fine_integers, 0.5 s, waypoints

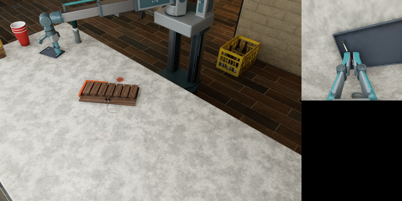R 843 -370 19, -6 7 -100, 13 -99 -8, 6. Base. Camera 1465 1122 936, -52 -51 -68, -70 72 0
84300,-37009,1871,-30581,-1980,911,584,0,0,0

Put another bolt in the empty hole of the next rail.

83568,-22141,5942,-27924,-4103,-3571,0,0,0,0
